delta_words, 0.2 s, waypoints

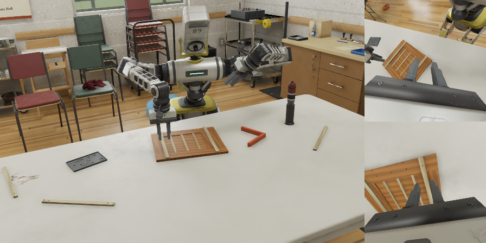R -109 650 1363, 0 100 0, -99 1 -17, 26. L 193 487 1562, -64 71 30, 71 40 57, 32. Base. Camera 734, -2 39 92, 100 5 0

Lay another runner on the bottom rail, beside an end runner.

R right 1 up 16 tipaway 0 L right 32 down 32 near 5 tipaway 13 ccw 17 tipright 10 B500500500
